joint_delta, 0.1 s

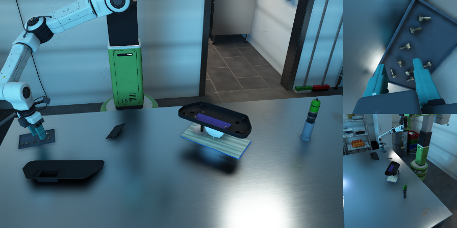R joints 93 73 -112 72 -97 72 -156, 610 -380 41, -12 10 -99, -65 -76 0, 39. Torso joints 490. Base. Camera 1738 37 844, -83 11 -55, 13 99 0

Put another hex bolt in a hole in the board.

R509499496515486483511495
